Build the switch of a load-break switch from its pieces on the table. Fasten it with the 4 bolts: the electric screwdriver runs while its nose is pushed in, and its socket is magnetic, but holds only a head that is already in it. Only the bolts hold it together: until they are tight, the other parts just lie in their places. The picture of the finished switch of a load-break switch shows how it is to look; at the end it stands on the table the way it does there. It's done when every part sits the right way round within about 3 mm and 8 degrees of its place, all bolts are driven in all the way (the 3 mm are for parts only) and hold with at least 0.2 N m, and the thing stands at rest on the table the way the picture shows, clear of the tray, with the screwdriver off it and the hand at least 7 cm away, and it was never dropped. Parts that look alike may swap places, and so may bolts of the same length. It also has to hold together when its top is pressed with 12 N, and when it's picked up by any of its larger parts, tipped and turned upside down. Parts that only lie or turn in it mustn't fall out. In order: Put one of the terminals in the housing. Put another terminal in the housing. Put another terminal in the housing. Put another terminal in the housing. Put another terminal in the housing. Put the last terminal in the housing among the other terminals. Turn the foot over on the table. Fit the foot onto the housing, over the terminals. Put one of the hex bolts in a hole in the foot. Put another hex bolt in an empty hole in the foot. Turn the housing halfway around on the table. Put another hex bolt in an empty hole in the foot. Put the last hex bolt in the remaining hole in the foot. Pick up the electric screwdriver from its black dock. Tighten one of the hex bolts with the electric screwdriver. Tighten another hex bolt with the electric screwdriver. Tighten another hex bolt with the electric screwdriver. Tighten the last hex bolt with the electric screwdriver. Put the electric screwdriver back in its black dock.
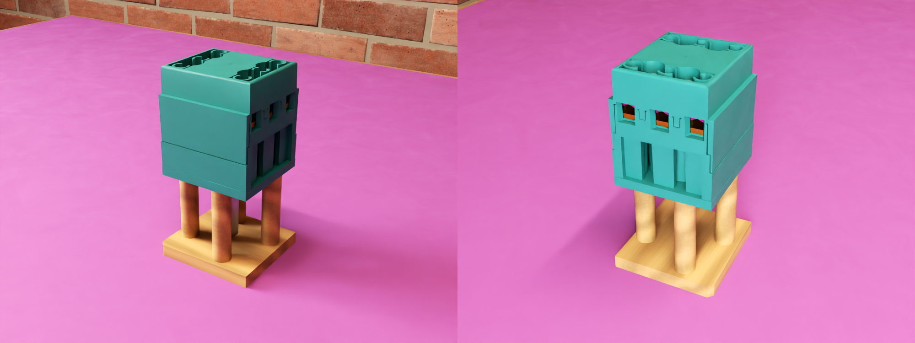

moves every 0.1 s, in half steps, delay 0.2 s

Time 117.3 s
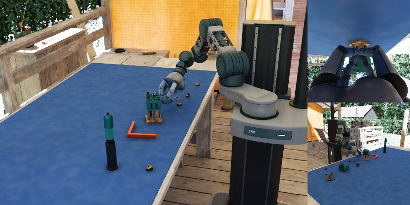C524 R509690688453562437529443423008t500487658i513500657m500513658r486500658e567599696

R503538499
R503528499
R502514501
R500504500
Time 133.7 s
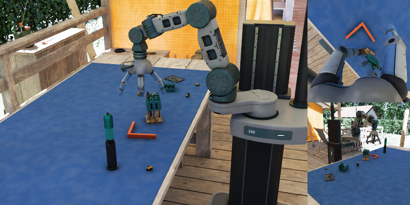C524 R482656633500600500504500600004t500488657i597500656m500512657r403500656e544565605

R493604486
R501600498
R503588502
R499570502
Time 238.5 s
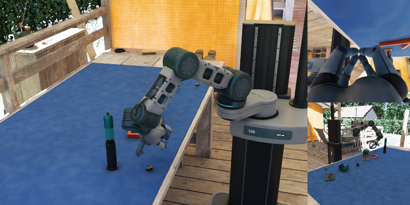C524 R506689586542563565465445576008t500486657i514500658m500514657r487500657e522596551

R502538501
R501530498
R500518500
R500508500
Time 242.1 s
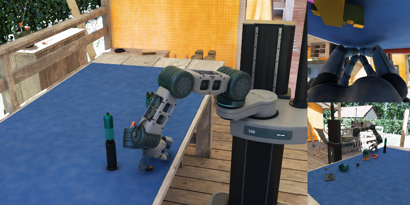C524 R507698587544558569463442572008t500486657i514500658m500514657r487500657e517610547

R472452445444482515500
R463472429431476521500e568374563
R456480422426472525500
R455484424429470527500
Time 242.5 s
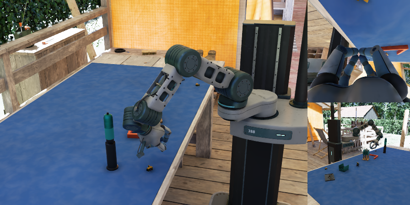C524 R503688580535574557460457581008t500486657i514500658m500514657r487500657e525590552

R459486432438472528500
R466490443447478525500
R475492462461484519500
R483494474474488514500
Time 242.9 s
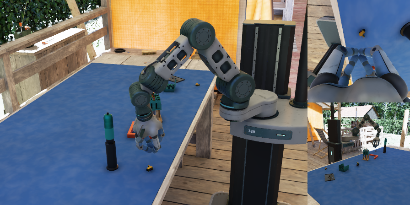C524 R494685563511597520447489584008t500486657i514500658m500514657r487500657e538573564

R491496484486494507500
R496498495493498503500
hold
hold
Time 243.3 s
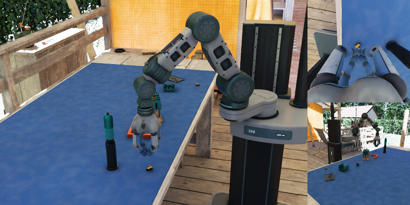C524 R490684556500600501440499580008t500486657i514500658m500514657r487500657e541570569

hold
Rt500498501i503500501m500502501r497500502
Rt500482506i516500505m500518506r485500506
Rt500454508i559500506m500546508r441500506
Rt500437502i594500489m500567502r406500489
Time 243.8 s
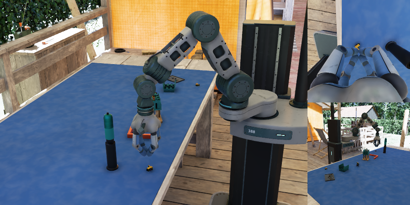C524 R490684556500600500440500580009t500486658i514500658m500514658r486500658e541569570

Rt500440494i583500482m500563495r416500482
Rm500541492
Ri520500489
Rt500495498i516500488r486500490
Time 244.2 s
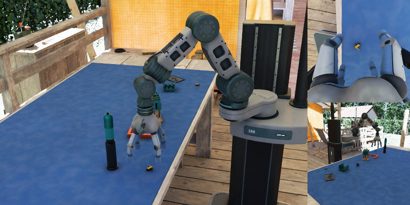C524 R490684556500600500440500580131t500423663i595500657m500574664r406500658e541569570

Rr489500491
hold
hold
R500510500t500511500m500490500r498500498
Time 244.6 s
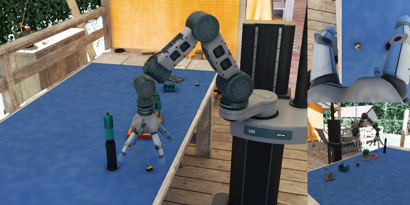C524 R490684556500600500440500580160t500407658i620500641m500592658r380500642e541569570

R501528503t500512500m500489500
R501544503t500511499m500490499
R501552503t500510499m500491499
R499550502t500511500m500490499
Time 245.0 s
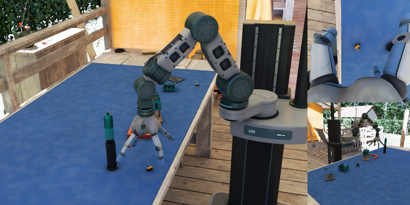C524 R490686557500600500440500580150t500416658i624500638m500585659r376500638e540570570

R500544500t500512500m500489500
R501530498t500512500m500489500
R503514499t500512500m500488500
Rt500512500m500489500
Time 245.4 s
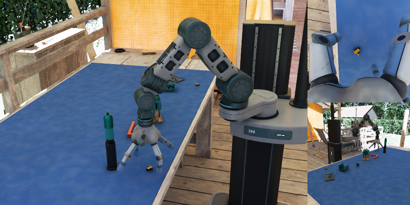C524 R490696557500600500440500580126t500429658i624500638m500574658r376500638e534575568

Rt500512500m500489500
Rt500512500m500488500
Rt500512500m500488500
Rt500512500m500488500
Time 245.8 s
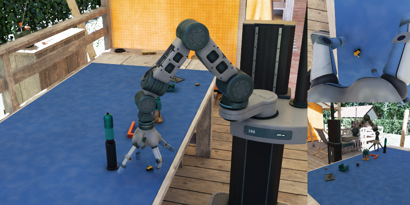C524 R490698557500600500440500580098t500444658i624500638m500561658r376500638e533576568

Rt500512500m500488500
Rt500512500m500488500
Rt500512500m500487500
Rt500512500m500487500
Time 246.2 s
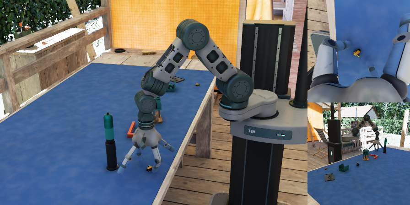C524 R490698557500600500440500580069t500459658i624500638m500547658r376500638e533576568

Rt500512500m500487500
Rt500506500m500487500
Rt500506500m500488500
Rt500505498m500494497
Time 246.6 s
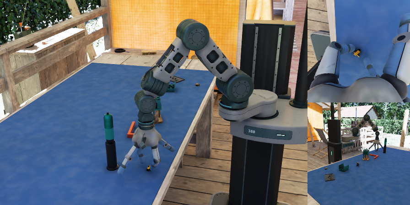C524 R490698557500600500440500580039t500474658i624500638m500532658r376500638e533576568

Rt500515494i496500503m500482491r502500502
R500502500t500522488i494500505m500471482r506500505
R499508497t500520488i493500505m500470481r507500506
R499514497500502500500t500510494i493500505m500483489r507500506
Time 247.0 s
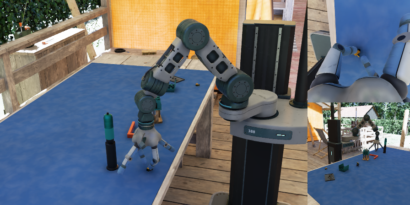C524 R490698557500600500440500580017t500483656i623500639m500519655r376500638e533576568

R501516498t500505498i493500505m500491495r507500505
R500512500t500502499i494500504m500495497r507500505
R500506500t500488506i505500496m500513508r492500493
Rt500488506i507500495r489500491
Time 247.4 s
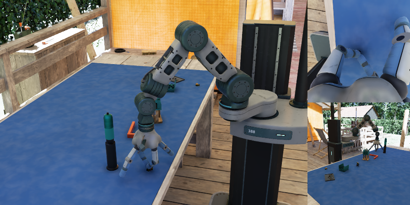C524 R490700556500600500440500580000t500493651i615500645m500506649r384500645e531577567

hold
hold
Ri503500498
Ri503500498
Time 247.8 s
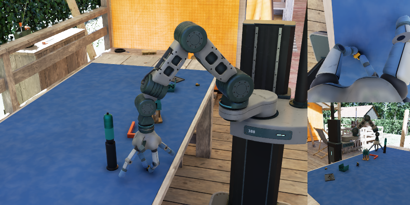C524 R490701556500600500440500580017t500481657i619500642m500517656r377500640e531577567

R502502501i503500497
Ri502500498
R502504501
Ri501500499
R503502499
